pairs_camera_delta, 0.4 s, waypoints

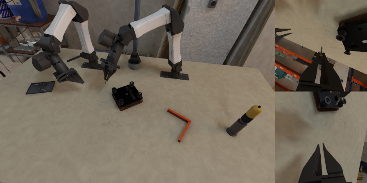R -312 -57 758, 48 80 35, 35 19 -91, 10. L -166 -70 725, -41 90 12, 91 41 1, 10. Camera 618, 1 -69 -73

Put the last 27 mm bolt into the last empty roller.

R: position x=-114 y=+12 z=+23 rotation rx=-11.7 ry=-21.4 rz=+10.1 grip=+1 | L: position x=+36 y=+44 z=-30 rotation rx=+4.5 ry=+25.5 rz=+0.1 grip=-10
